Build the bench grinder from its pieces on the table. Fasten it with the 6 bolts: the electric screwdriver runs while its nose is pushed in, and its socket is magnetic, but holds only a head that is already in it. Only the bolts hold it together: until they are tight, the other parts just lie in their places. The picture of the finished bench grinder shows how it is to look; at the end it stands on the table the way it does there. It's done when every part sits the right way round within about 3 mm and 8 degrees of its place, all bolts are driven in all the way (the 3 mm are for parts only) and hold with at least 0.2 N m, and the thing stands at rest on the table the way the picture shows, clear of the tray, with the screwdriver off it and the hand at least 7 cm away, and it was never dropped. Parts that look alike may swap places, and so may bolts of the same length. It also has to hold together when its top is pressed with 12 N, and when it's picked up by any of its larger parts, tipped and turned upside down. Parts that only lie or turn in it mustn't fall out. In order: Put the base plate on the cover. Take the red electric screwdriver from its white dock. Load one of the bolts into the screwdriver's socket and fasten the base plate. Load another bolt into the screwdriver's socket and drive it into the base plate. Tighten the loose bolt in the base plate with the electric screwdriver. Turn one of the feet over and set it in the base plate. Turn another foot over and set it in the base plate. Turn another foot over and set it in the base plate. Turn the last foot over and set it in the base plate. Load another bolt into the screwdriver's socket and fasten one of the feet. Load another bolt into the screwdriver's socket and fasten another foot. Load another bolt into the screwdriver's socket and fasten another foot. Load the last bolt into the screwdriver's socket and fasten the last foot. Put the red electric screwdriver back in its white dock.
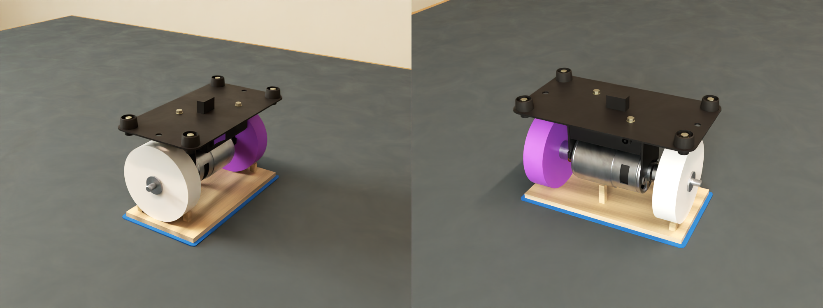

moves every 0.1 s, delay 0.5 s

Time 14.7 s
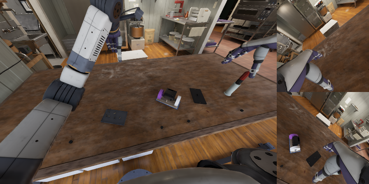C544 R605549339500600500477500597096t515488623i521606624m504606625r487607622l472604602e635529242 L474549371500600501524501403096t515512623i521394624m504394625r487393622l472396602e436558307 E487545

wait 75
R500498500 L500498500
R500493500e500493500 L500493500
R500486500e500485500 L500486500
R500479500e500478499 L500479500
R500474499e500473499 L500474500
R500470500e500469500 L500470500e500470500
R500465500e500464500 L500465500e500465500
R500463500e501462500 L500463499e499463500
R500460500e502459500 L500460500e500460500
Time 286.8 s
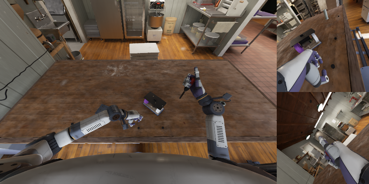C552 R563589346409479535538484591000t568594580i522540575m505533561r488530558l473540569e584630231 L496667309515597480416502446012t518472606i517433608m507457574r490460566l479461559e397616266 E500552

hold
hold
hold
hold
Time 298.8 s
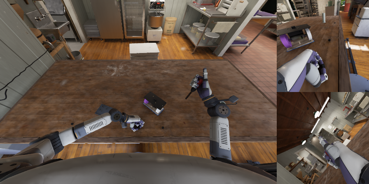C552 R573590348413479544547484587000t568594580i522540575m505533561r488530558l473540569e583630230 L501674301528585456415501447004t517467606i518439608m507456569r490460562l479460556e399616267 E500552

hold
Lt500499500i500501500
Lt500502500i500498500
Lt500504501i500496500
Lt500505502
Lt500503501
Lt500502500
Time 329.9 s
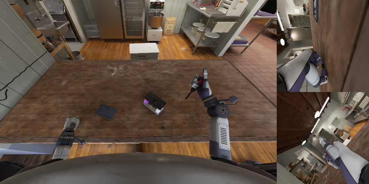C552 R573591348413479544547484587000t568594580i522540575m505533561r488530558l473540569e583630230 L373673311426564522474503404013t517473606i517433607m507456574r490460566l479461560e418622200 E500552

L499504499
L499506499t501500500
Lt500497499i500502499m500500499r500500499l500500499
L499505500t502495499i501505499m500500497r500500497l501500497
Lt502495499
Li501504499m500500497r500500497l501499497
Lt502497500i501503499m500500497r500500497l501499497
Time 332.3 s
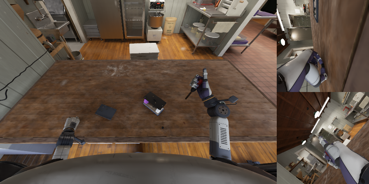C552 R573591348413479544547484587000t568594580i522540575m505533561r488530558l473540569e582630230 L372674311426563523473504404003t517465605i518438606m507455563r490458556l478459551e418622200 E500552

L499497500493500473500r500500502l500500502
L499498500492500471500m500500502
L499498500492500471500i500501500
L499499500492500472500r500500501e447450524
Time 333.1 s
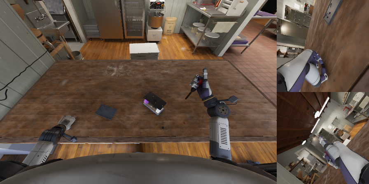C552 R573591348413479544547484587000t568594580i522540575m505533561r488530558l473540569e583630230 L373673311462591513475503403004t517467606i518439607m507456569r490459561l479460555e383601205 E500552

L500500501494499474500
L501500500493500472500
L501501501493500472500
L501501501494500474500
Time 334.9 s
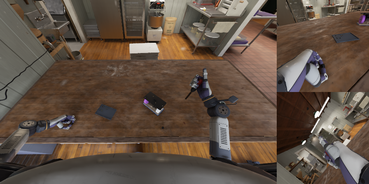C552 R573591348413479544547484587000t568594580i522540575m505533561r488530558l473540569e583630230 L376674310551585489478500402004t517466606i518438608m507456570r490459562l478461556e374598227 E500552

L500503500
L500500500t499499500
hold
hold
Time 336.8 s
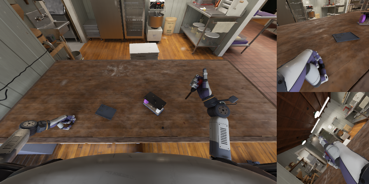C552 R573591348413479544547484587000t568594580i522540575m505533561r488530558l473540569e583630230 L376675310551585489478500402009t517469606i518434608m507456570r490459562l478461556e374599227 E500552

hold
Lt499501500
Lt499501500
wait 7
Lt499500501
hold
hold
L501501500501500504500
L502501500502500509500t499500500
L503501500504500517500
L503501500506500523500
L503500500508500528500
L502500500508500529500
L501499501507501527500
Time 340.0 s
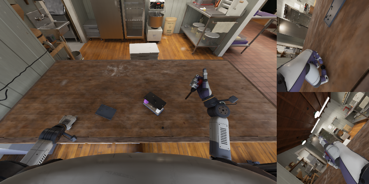C552 R573591348413479544547484587000t568594580i522540575m505533561r488530558l473540569e583630230 L374674311453587516475504403011t517471606i518434608m507456574r490459565l479461559e389606203 E500552

L499502500
L500501500
hold
hold
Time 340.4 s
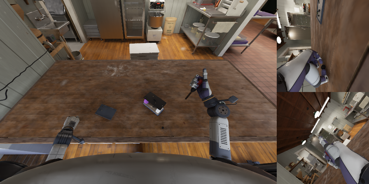C552 R573591348413479544547484587000t568594580i522540575m505533561r488530558l473540569e582630230 L374673311429568521474503403011t517471606i518434608m507456574r490460566l479461560e413620200 E500552

hold
Lt501499500i500501500
Lt501496499i500503499m500500499r500500499l500500498
Lt501495498i500505498m500500497r500500497
Ll501500497
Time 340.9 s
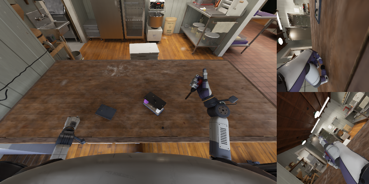C552 R573591348413479544547484587000t568594580i522540575m505533561r488530558l473540569e582630230 L374673311429567521474503403011t517471606i518434608m507456574r490460566l479461560e414621200 E500552

Lt500497499m500500497r500500497l501499497
Li500502500m500500497r500500497
Lt500498500m500500497l500500498
Lt500498500i500503500m500500497r500500497l500500498
Lt501497499m500500497l500500498
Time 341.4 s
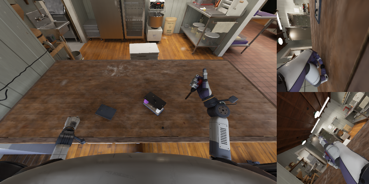C552 R573591348413479544547484587000t568594580i522540575m505533561r488530558l473540569e582630230 L374674311429567521474503403005t518467605i518438606m507456571r490460563l479461558e414621200 E500552

Li501504499m500500497r500499497l500499498
Lt501496499m500500497l500499498
Lt500496499m500500497r500499498l500499498
Lm500499498r500499498
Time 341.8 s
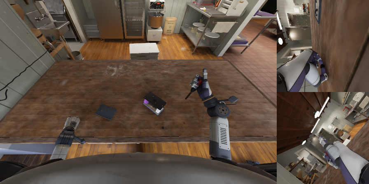C552 R573591348413479544547484587000t568594580i522540575m505533561r488530558l473540569e582630230 L374673311429567521474503404003t517466605i518439607m507456568r490460561l479460555e414621200 E500552

Li500504498l500499499
Lm500499499r500499499
Lr499498499
hold
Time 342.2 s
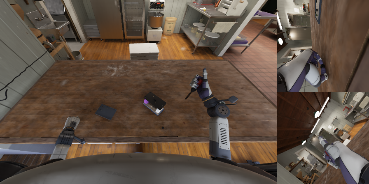C552 R573591348413479544547484587000t568594580i522540575m505533561r488530558l473540569e582630230 L374673312429567522474503404003t518466605i518439607m507456565r490459558l479459552e414621200 E500552

hold
hold
hold
hold
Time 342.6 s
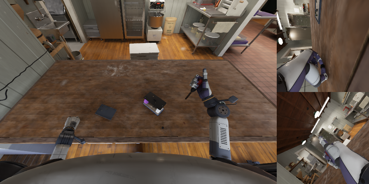C552 R573591348413479544547484587000t568594580i522540575m505533561r488530558l473540569e582630230 L374673311429567521474503403004t517466606i518439607m507455563r490457556l478458551e414621200 E500552

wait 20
L500499500t501497499
L500495500t501498500i501503499m500500501r500500501
L505489502500500499500m500500502r500501502l501501501
L513482506499500496500m500501503l501501502
L524478510498500492500t500498499i500502499m500501503r500501502
L535476514497500489500m500501503r500501502l500501502
L542476516496500487500
L547476517496500485500t500499499m500500502r500500502
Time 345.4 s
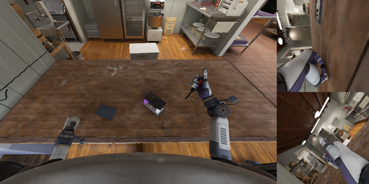C552 R573591348413479544547484587000t568594580i522540575m505533561r488530558l473540569e583630230 L374672312429567521474503403004t518466606i518439607m507455563r490457557l478458551e413620200 E500552

L548477518496500484500l501500501
L550478519496500484500
L552480520495500484500
L551482519495500484500m500500501l500500501
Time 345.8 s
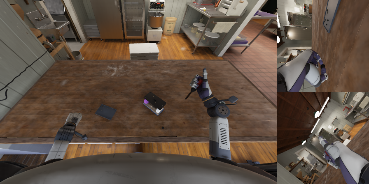C552 R573591348413479544547484587000t568594580i522540575m505533561r488530558l473540569e582630230 L387663316438576519475503403003t518466606i518439607m507456567r490459559l478460554e410620203 E500552

L550483519495500484500
L550484519496500484500
L550486520496500484500r500501501
L550487520496500484500
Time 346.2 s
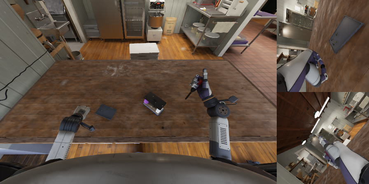C552 R573591348413479544547484587000t568594580i522540575m505533561r488530558l473540569e582630230 L406655323455588514476503403003t518466606i518440607m507456568r490458560l479460555e411625213 E500552

L550487521496500483500
L552487521496500483500e521506539
L552489521495500483500e512502538
L553491520495500484500e502498536
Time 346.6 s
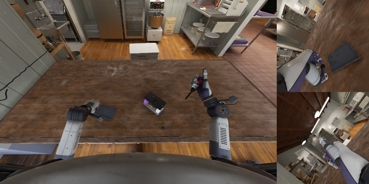C552 R573591348413479544547484587000t568594580i522540575m505533561r488530558l473540569e582630230 L426650330474596509477503403003t518466606i518440607m507456569r490459561l479460555e418631228 E500552

L551492519496500484500e499496533
L551493519496500483500e501496531
L550494518496500483500e501495529
L552495519496500483500e503494528
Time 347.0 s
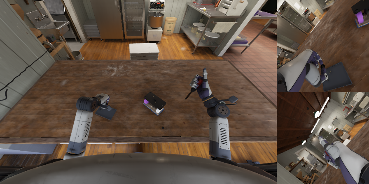C552 R573591348413479544547484587000t568594580i522540575m505533561r488530558l473540569e582630230 L444646337493600504477502403003t518466606i518440607m507456569r490459562l479460556e424633239 E500552

L551497519496500483500t499498500e505494527
L552497520496500483500e504493528
L551498520496500483500e500490529
L552499521496499483500t500498499e499488530
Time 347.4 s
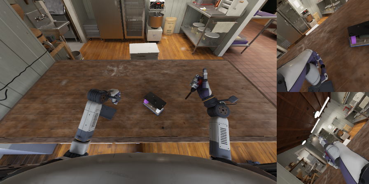C552 R573591348413479544547484587000t568594580i522540575m505533561r488530558l473540569e583630230 L465643344514599498477501403003t518466606i518440607m507456569r490459562l479460556e425632252 E500552

L551501521496499483500e504489527
L552502521497499483500e506488528
L551503520497500483500e505486529
L551505520497500483500e505484530
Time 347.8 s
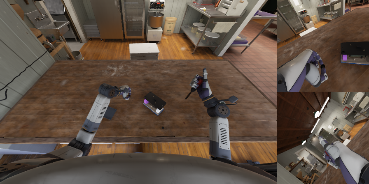C552 R573591348413479544547484587000t568594580i522540575m505533561r488530558l473540569e583630230 L488641353538592492477501403003t517466606i518440607m507456569r490459562l479460556e427628266 E500552

L546509518497500484500e510486526
L536513515498499487500
L524515510498499491500
L512513505
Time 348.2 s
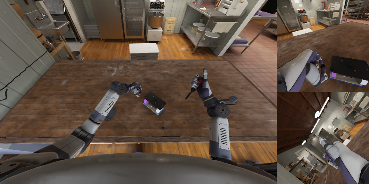C552 R573591348413479544547484587000t568594580i522540575m505533561r488530558l473540569e582630230 L509641360557581487478500403003t517466606i518439607m507456569r490459562l479460556e429623278 E500552

L505509503
hold
L500502500
hold
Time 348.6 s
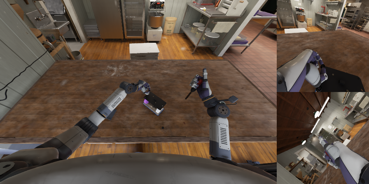C552 R573591348413479544547484587000t568594580i522540575m505533561r488530558l473540569e582630230 L524645366570570484478500403003t517466606i518439607m507456569r490459562l479460556e434620285 E500552

hold
hold
hold
hold
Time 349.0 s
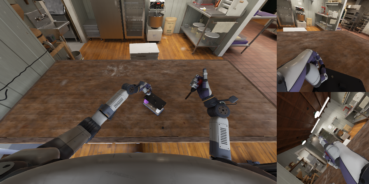C552 R573591348413479544547484587000t568594580i522540575m505533561r488530558l473540569e583630230 L526648367571569484478500402003t517466606i518439607m507456569r490459562l479460556e436620285 E500552

hold
hold
Lt501498499
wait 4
L500500500
L500502500
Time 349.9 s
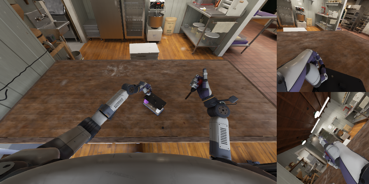C552 R573591348413479544547484587000t568594580i522540575m505533561r488530558l473540569e582630230 L526648367571569484478500402003t518466606i518439607m507456569r490459562l479460556e435620285 E500552

L500504500
L500506499
L500506499
L501506499
L501505500
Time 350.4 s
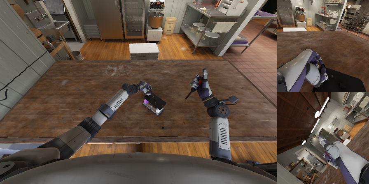C552 R573591348413479544547484587000t568594580i522540575m505533561r488530558l473540569e583630230 L526648367571569484478500402003t518466606i518439607m507456569r490459562l479460556e436620285 E500552

L500504500
L499503500
L499503500
L500500500
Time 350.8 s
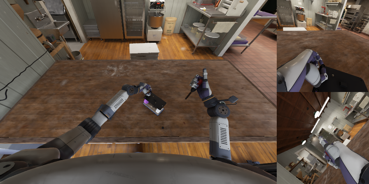C552 R573591348413479544547484587000t568594580i522540575m505533561r488530558l473540569e583630230 L526650367571569484478500402003t518466606i518439607m507456569r490459562l479460556e436620285 E500552

Li500501500
hold
L499500500
Lt499498499
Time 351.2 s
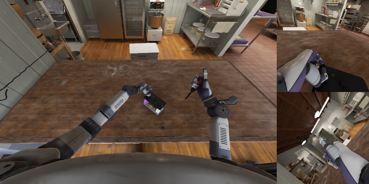C552 R573591348413479544547484587000t568594580i522540575m505533561r488530558l473540569e583630230 L526651367571569484478500402003t519466606i518439607m507456569r490459562l479460556e436620285 E500552

hold
hold
Lt500499500i500501500
Lt500501500i500499500
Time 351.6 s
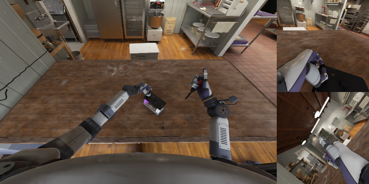C552 R573591348413479544547484587000t568594580i522540575m505533561r488530558l473540569e582630230 L526651367571569484478500402003t518466606i518439607m507456569r490459562l479460556e436620285 E500552

Lt500503501i499497500
Lt500505501i499496500
hold
Lt500503500i500497500
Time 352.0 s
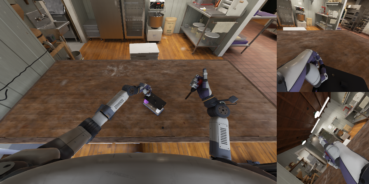C552 R573591348413479544547484587000t568594580i522540575m505533561r488530558l473540569e582630230 L526651367571569484478500402003t518466606i518439608m507456569r490459562l479460556e436620285 E500552

Lt500502500i500499500
hold
hold
Lt499501500
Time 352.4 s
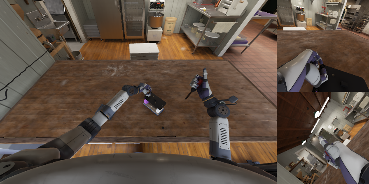C552 R573591348413479544547484587000t568594580i522540575m505533561r488530558l473540569e583630230 L526651367571569484478500402007t518469606i518436607m507456569r490459562l479460556e436620285 E500552

hold
Lt499501500
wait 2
L500497500
L499494500
L496489501m500500501r500500501l500500501
L491485502m500500503r500500502l500500502
L487483503m500500504
L484485503r500500502l500500502
L485488503m500500502r500500502
